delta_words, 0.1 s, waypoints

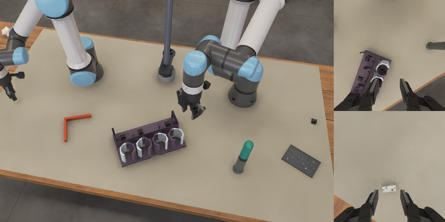R -776 1199 976, 1 100 0, 45 -1 -89, 47. L 95 990 717, 0 100 0, 68 0 -74, 45. Camera 2011, 0 81 59, 100 0 0

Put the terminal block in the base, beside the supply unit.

R left 1 down 7 ccw 6 L left 1 tipaway 0
